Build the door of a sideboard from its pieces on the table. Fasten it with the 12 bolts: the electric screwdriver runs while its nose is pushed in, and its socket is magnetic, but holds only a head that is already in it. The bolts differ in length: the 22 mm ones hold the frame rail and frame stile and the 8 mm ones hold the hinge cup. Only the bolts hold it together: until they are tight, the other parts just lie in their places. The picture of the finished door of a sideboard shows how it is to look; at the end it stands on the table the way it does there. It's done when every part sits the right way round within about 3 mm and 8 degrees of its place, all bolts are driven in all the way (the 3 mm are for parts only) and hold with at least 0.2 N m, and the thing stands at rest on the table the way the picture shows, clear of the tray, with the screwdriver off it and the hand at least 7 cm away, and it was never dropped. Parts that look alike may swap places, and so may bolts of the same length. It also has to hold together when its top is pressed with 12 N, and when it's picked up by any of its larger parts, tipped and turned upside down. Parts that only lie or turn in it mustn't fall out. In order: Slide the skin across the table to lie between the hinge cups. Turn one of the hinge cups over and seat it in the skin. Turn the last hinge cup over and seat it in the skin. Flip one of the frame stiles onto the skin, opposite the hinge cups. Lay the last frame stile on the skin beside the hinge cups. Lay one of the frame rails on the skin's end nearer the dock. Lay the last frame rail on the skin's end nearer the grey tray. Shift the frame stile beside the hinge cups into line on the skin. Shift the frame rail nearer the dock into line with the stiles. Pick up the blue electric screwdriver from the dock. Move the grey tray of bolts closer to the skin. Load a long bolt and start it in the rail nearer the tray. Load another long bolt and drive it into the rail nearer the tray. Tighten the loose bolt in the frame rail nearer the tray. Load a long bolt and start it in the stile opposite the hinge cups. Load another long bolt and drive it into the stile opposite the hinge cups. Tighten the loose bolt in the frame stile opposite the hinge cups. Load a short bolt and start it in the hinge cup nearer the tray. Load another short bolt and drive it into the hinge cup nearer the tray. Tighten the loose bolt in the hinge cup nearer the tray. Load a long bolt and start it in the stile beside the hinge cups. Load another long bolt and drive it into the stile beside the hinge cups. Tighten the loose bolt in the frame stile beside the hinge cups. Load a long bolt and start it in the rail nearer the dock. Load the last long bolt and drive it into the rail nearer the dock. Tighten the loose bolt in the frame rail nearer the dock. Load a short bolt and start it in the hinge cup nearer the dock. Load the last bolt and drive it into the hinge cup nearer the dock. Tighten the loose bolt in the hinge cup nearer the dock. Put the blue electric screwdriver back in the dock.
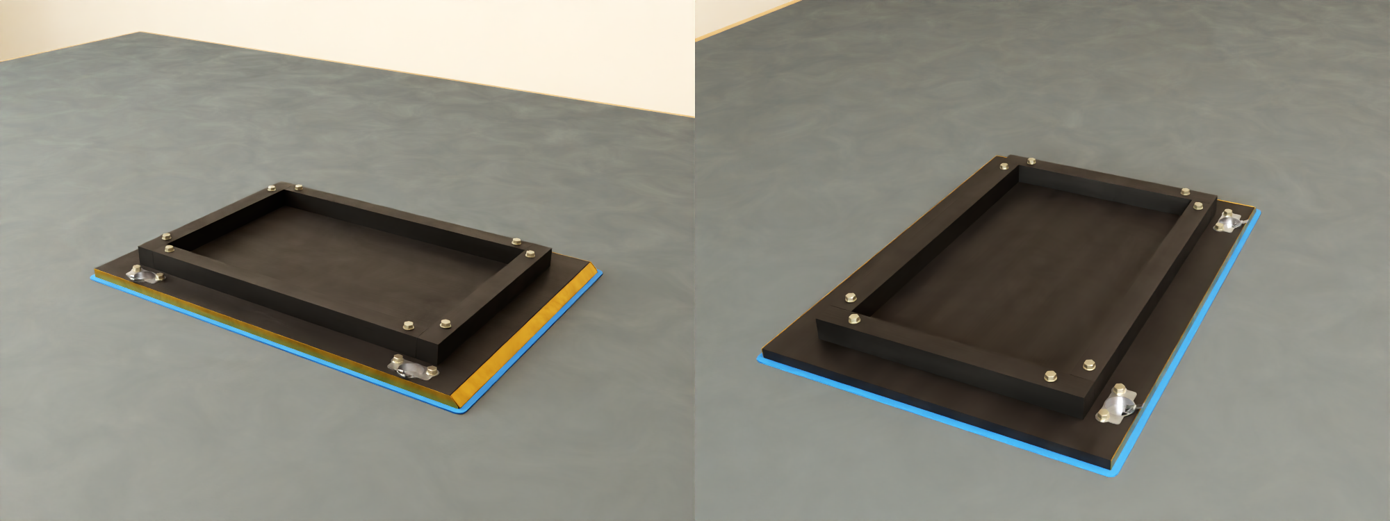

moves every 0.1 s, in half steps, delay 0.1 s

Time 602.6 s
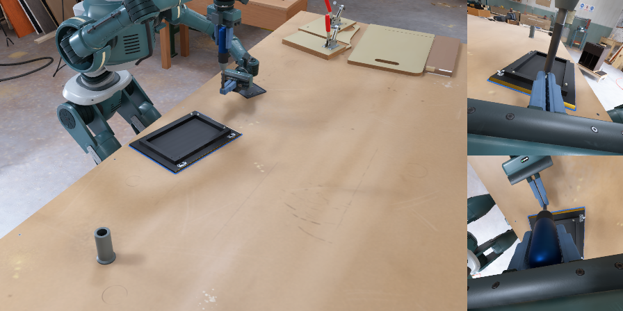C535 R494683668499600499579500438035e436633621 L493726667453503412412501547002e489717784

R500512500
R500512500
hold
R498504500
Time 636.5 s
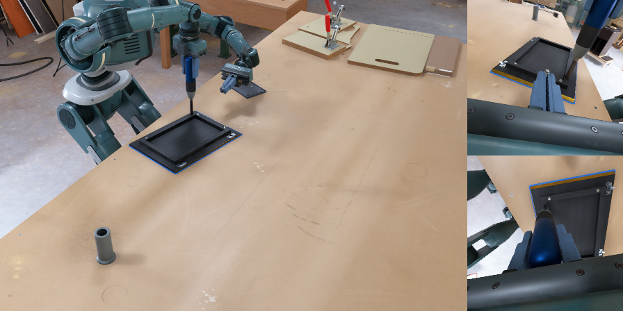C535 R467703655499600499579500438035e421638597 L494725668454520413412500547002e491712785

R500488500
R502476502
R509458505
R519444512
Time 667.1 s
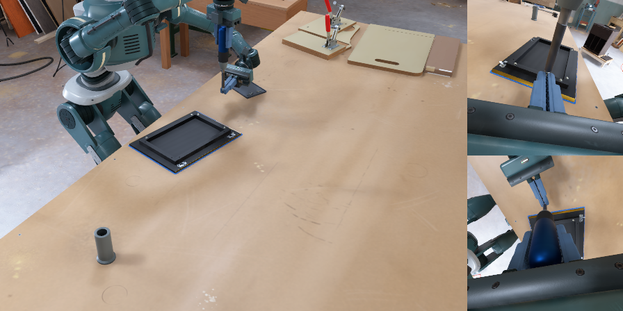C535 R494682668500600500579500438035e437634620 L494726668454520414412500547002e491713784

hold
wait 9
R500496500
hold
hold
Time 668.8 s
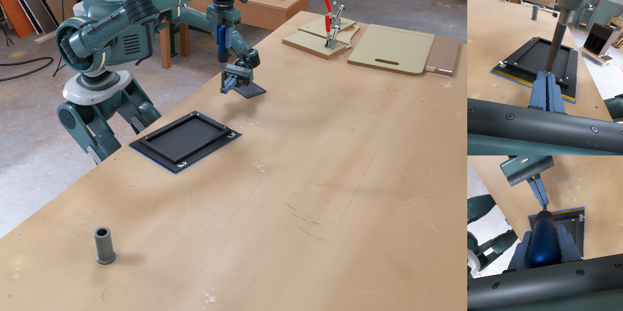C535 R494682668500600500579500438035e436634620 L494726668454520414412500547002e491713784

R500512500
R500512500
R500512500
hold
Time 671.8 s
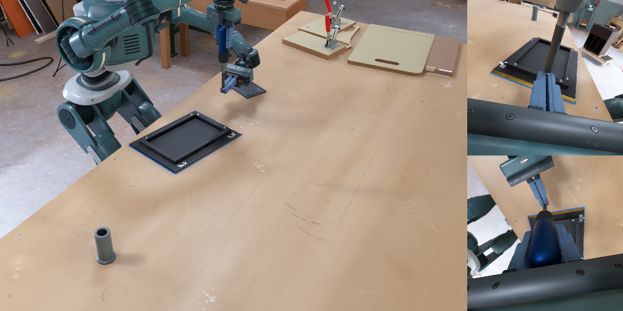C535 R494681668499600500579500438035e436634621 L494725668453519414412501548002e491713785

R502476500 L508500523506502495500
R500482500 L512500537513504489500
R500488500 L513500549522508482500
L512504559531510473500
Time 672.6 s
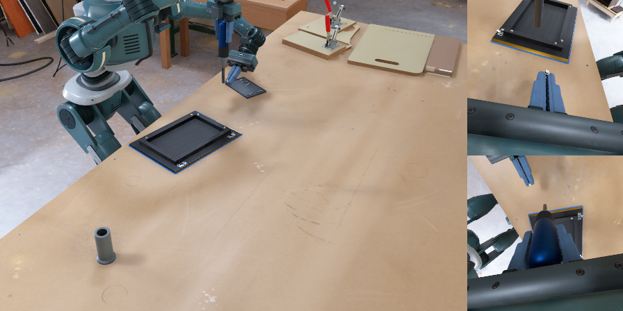C535 R494677667500600500579500438035e436633621 L499727688457561433419507559002e493696794

L516524573544516463500
L516528575544516463500
L516534575544516463500
L517538573544514461500
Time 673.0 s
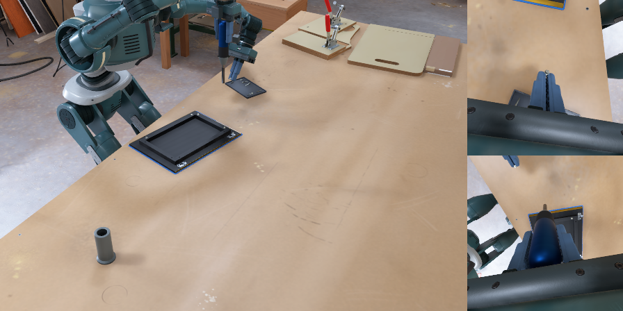C535 R494677668500600500579500438035e436633622 L502733704472588462429507570002e493691795

L517538571542514463500
L515536565537514468500
L513536553530510475500
L508534535520506482500
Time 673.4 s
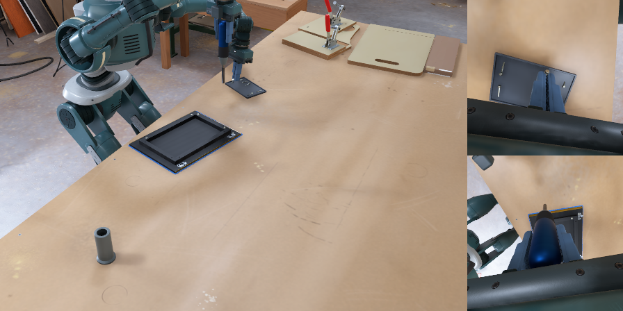C535 R494677668500600500579500438035e436633621 L506741719494599492438503579002e492690796

L504528520513504491500
L501520508
L500514502502502500500
L500508500
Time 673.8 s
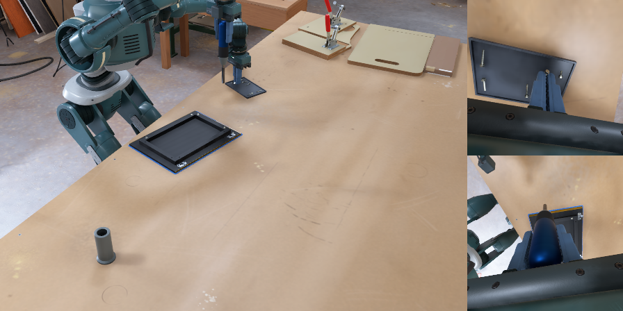C535 R494677667500600500579500438035e436633621 L507746723500600500440500580002e492691796

L500504498500500500515
L500502498500500500507
hold
hold
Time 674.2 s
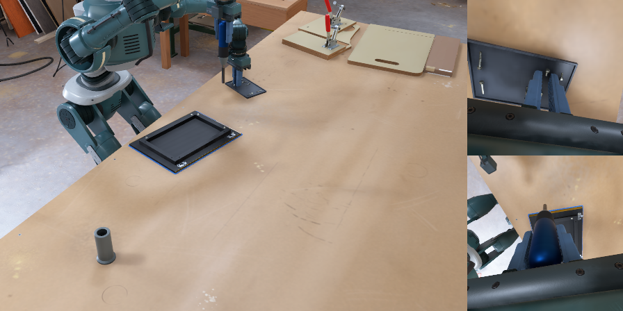C535 R494677667500600500579500438035e436633621 L507747723500600501441500580007e492692796

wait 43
L500498500
L500494502
L502488504
L507486505
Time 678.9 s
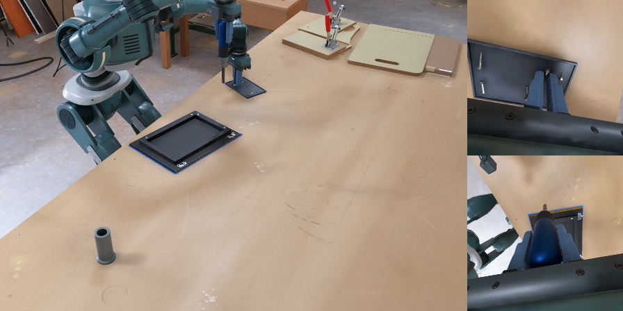C535 R494677667500600500579500438035e436633621 L507746723500600501441500580007e492691796

L509486507
L511486507
L511488507
L509494505
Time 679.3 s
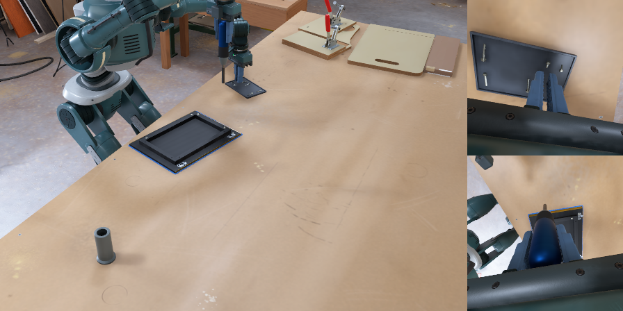C535 R494677668500600500579500438035e436633621 L509743724500600500441500580007e492690797

L504498504
hold
hold
hold
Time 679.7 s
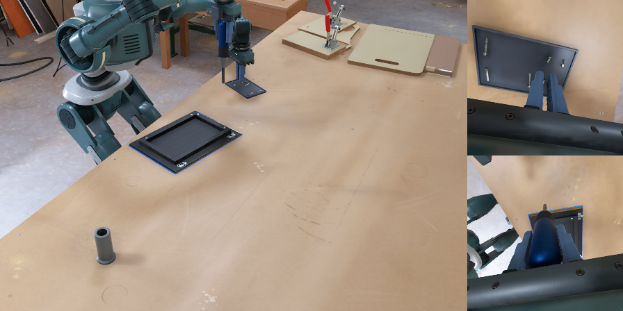C535 R494677668500600500579500438035e436633621 L510743725500600501441500580007e492690797

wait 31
L496502498
L491506495
L487512491500500498500
L487518489
L489518493
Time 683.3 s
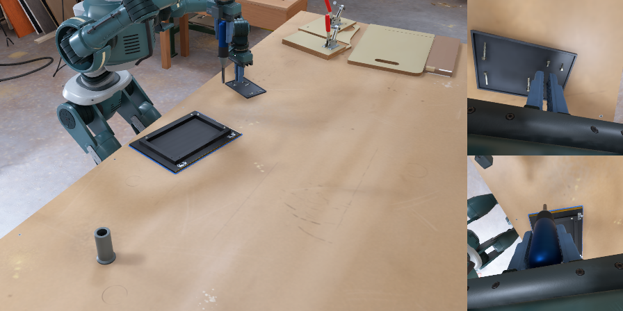C535 R494677667500600500579500438035e436633621 L508745724501600500441500580007e492691796

L494514497
L498510498
L500508498
L500506500
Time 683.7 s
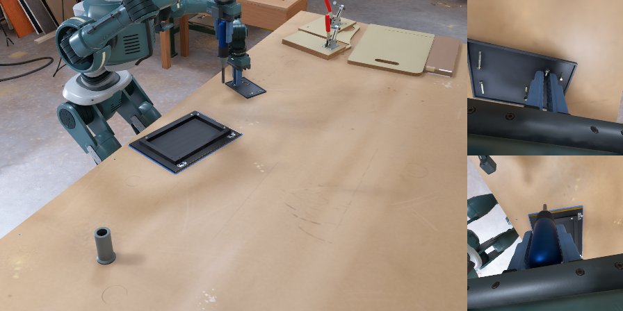C535 R494677668500600500579500438035e436633621 L507747723501600501441500580007e492692796

L500502502498500500493
hold
hold
hold
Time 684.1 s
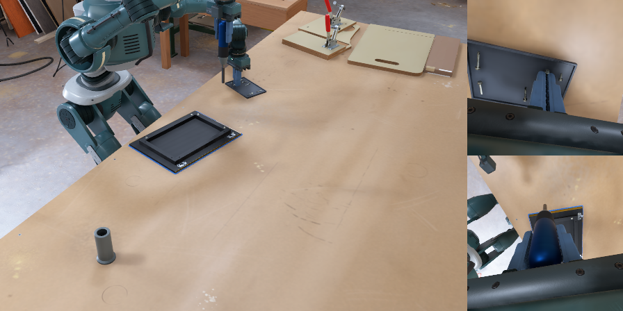C535 R494677668500600500579500438035e436633621 L507748723501600500441501580001e492692796

hold
hold
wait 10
R500496500
R498494498 L500496500
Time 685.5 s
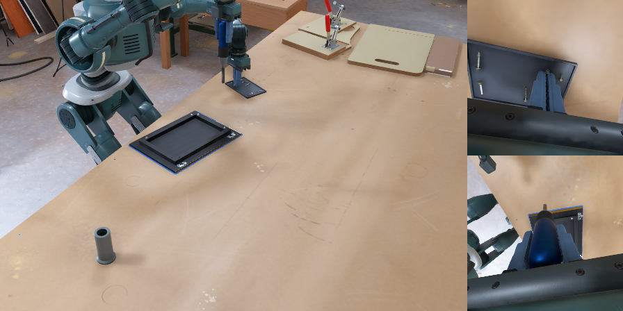C535 R494677667500600500579500438035e436633621 L507748723501600500441501580002e492692796

R496494496 L500486498
R493496495 L497474492496498504500
R493498495 L492466483491496509500e504486498
R495500494 L489460469484494516500
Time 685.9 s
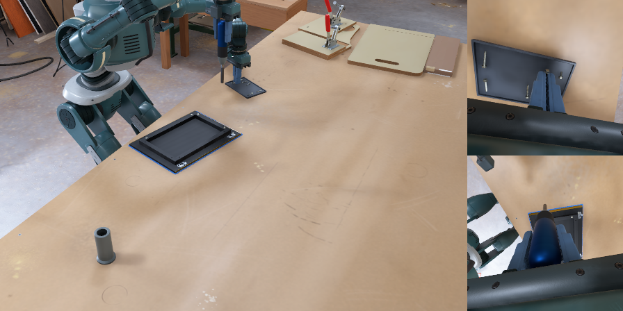C535 R493676667500600500579500438035e435632620 L506743721498600497439501580002e492690796

R496502496 L487458453474492523500
L484460437465488530500
L481462428461486532500
R500498500 L480464424459486534500
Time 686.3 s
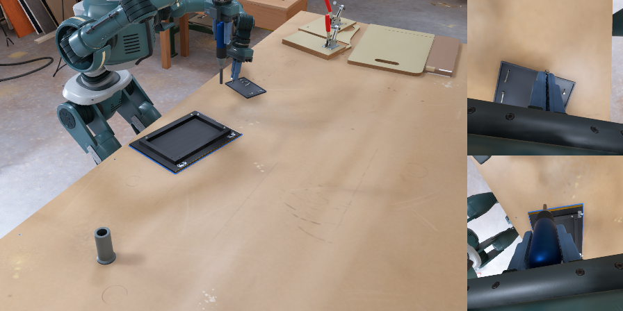C535 R492677666500600500579500438035e435632619 L502734708479594473432506573002e493690795

L482468421458486537500
L482472423458484537500
L482478425457484535500
L484482425457486535500
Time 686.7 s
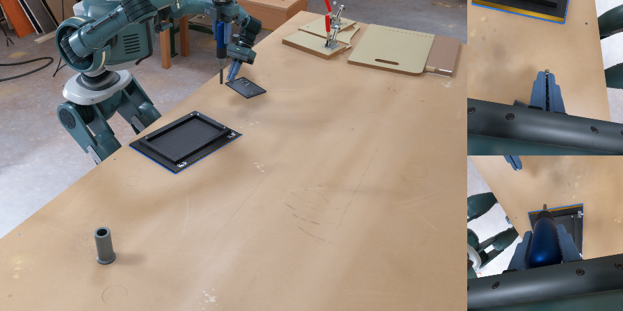C535 R492677666500600500579500438035e435632619 L498728692461573443423508563002e494695793

L486484425457486535500
L484488425459484536500e498542482
L485492431461484534500
L488496441465486530500
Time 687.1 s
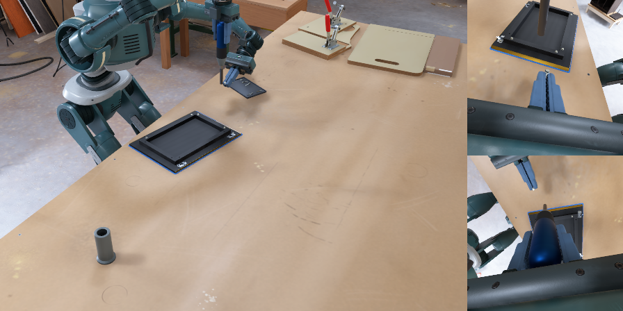C535 R492677666500600500579500438035e435632619 L495725676453540421415504552002e493705789

L493498452470490523500
L495500466480494516500
L496500480487496511500
L497500492
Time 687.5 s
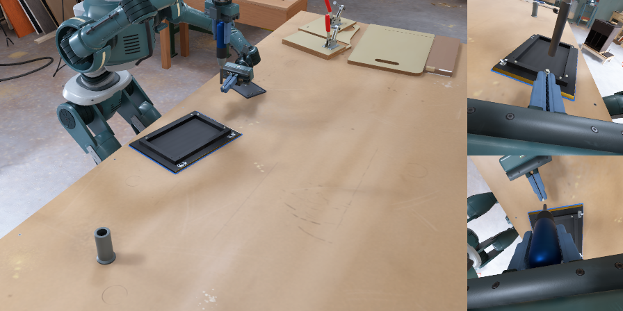C535 R492677666500600500579500438035e435632619 L494725668454520414412500547002e491713785

hold
hold
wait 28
R502500502
R502502504
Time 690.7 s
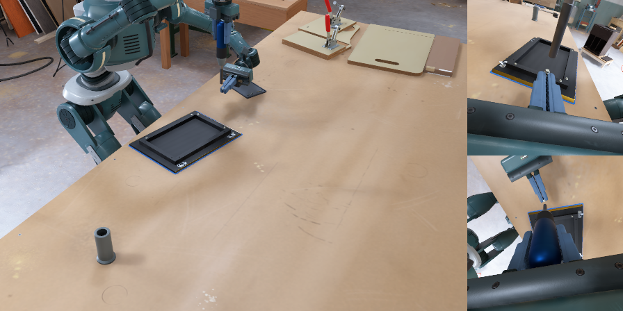C535 R493677666500600500579500438035e435632620 L494725668454520413412500547002e491713785

R505506506
R505508508
R505510506e503498508
R504512504
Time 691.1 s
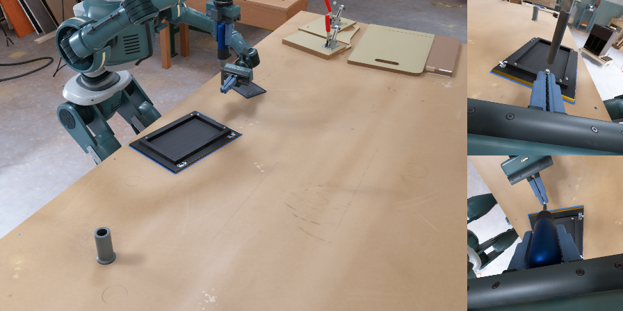C535 R494679667500600500579500438035e436633621 L494725668454520413412500547002e491713785

R502510502
R500506502
R500502500
R500502500
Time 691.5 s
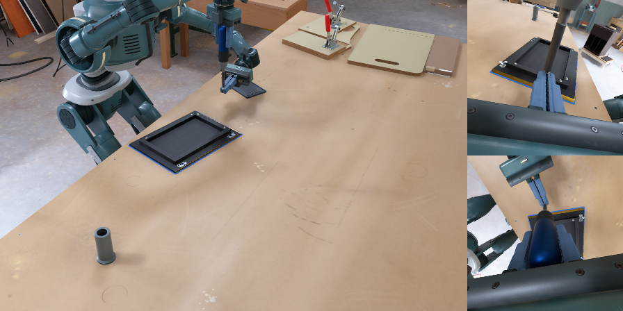C535 R494681668500600500579500438035e436633621 L494725668454520413412500547002e491713785

hold
hold
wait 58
R498502500
R498506500
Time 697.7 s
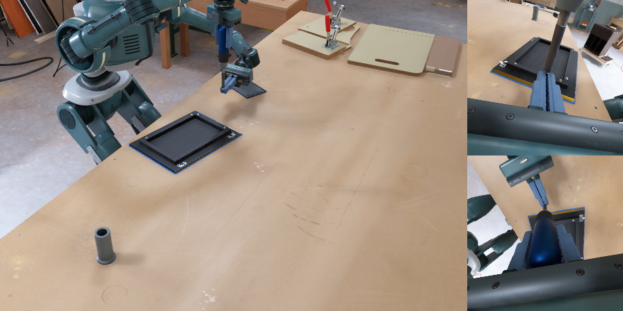C535 R494682668500600500579500438035e436634621 L494725668454520413412500547002e491713785

R500508500
R500510500
R500510500
R500510500
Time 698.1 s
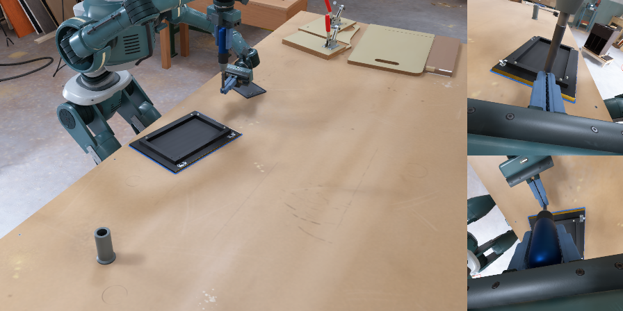C535 R494683668500600500579500438035e436634620 L494726668454520414412500547001e491713785

hold
R500504500
R500500500
R500498500
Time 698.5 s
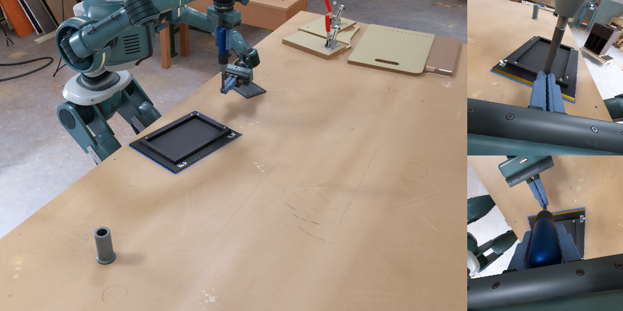C535 R494683668500600500579500438035e437634620 L494726668454520414412500547001e491713785

R500496500
hold
hold
hold
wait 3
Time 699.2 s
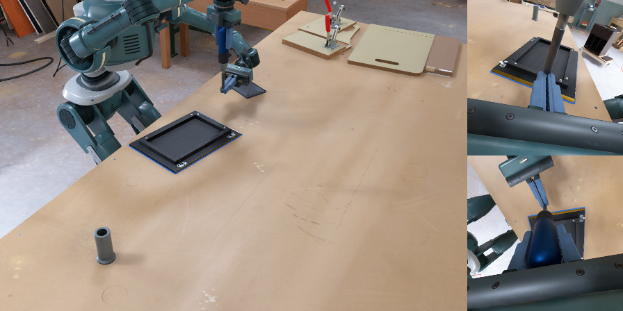C535 R494682668499600500579500438035e437634620 L494725668454520413412500547002e491713785

L500498500
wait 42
L500500500500500500514
L500500500500500500507
hold
hold
hold
L500498504
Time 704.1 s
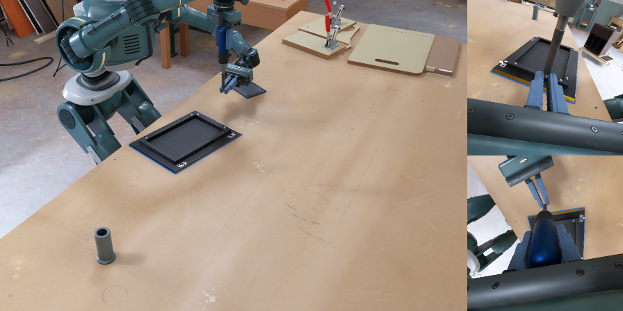C535 R494683668499600500579500438035e437634620 L494725668454520413412500547007e491713785

R500496500 L505498512
R500494500 L512494519500498502500
R500492496498500500500 L521494526503492506500
R501490492 L527496527507484509500
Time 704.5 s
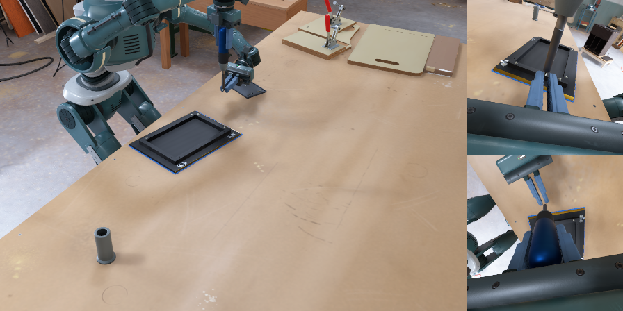C535 R494682668499600500579500438035e436634621 L496725671455520413411499546007e490712788

R502490478 L537496524514474515500
R505492455 L542498520518466522500
R507502435 L546500515521460528500
R510514417 L546502513521456530500
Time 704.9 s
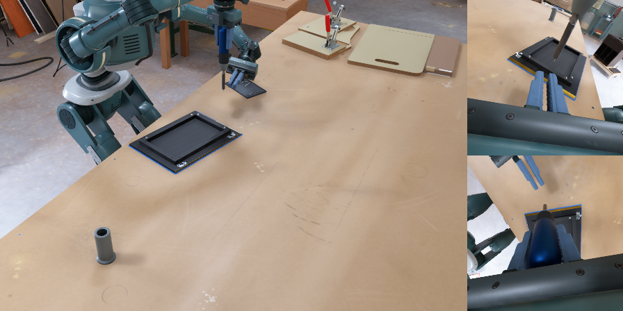C535 R495681661500600499579500438035e435635616 L504724675471525407405482525007e488705795

R508524405 L548502513523454530500
R508528403 L546504515523454530500
R509534409 L542504516521454530500
R508536419e484520463 L536504518521458528500e509444509
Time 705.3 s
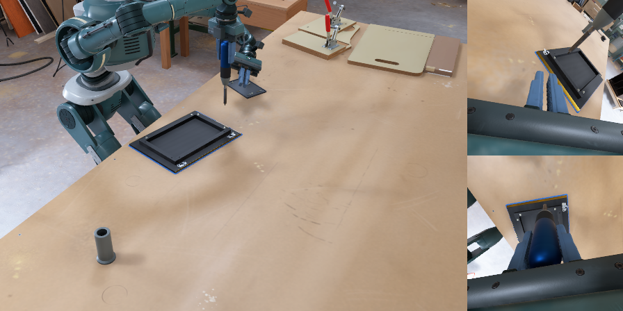C535 R497687641499600499579500438035e431640605 L514725678496537407409460488007e489694799

R507536429 L530504519521460526500
R504532445 L525508524521460526500
R504530459 L519510526521460528500
R504522476 L519510530521458530500
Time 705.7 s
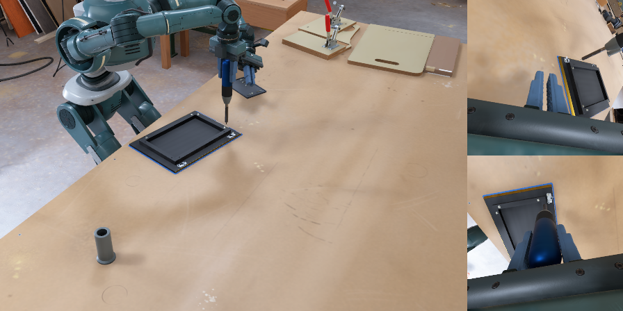C535 R498695627499600499579500438035e429644599 L520726683514551415426448456007e490686800

R501516488 L518512534521454530500
R502508496 L516512537523452530500
R500502500 L514514537523454532500
L510514537523454532500
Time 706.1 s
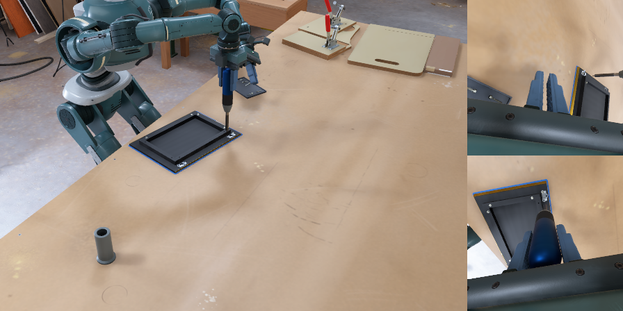C535 R499699624499600499579500438035e429646598 L524728690527569432458445428007e490685800

L506514540523454530500
L498514542523454530500
L493516545523454532500
L485518548523454532500
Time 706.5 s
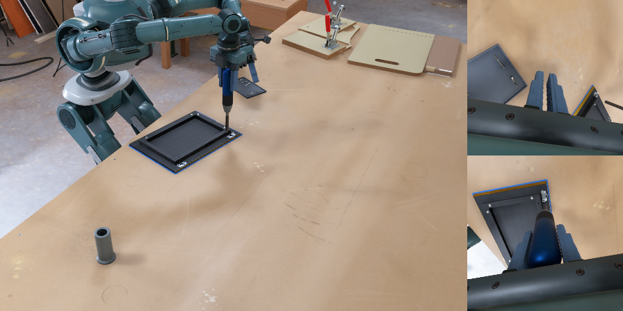C535 R499699624499600499579500438035e429646598 L525731699529585455498454411007e493685797

L479518550523454532500e511490487
L477516551525454530500
L477516551525454530500
L477520549523456530500
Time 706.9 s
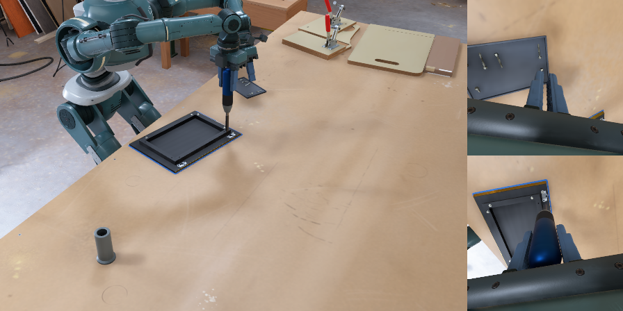C535 R499699624499600499579500438035e429646598 L520735709519596480538474411007e495683794

L479520546521460528500
L482520540518466522500
L485522530514474517500
L490520517507484511500
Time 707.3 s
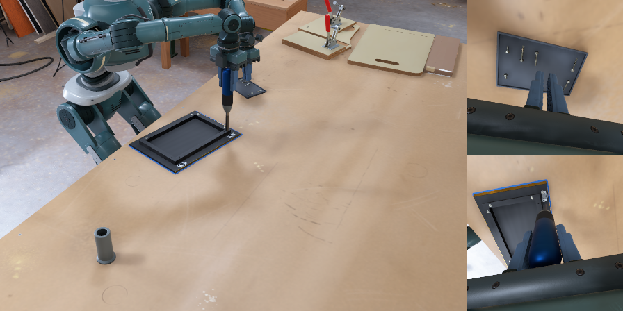C535 R499699624499600499579500438035e429646598 L516739719504600497565495424007e495684793

L495516509
L500508502502498502500
L500504500
hold
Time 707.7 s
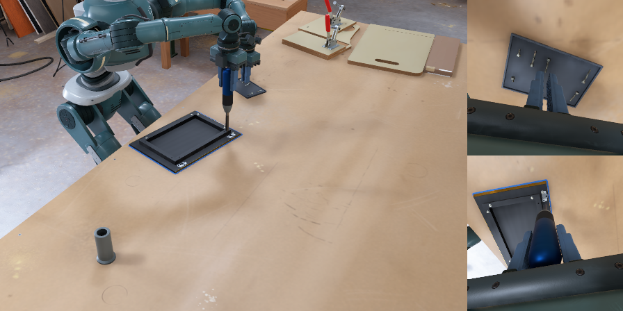C535 R499699624499600499579500438035e429646598 L515742720500600500569500427007e496685793

hold
hold
hold
hold
hold
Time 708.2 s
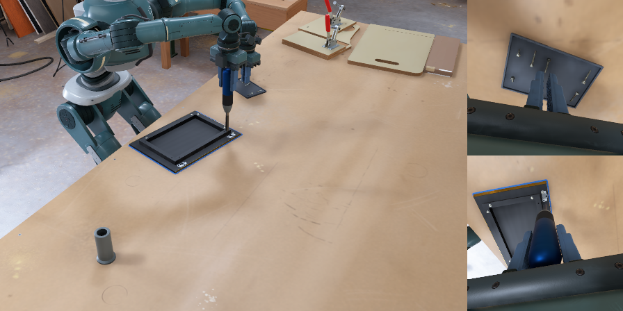C535 R499699624499600499579500438035e429646598 L515743720500600500569500427007e496685793

hold
hold
hold
hold
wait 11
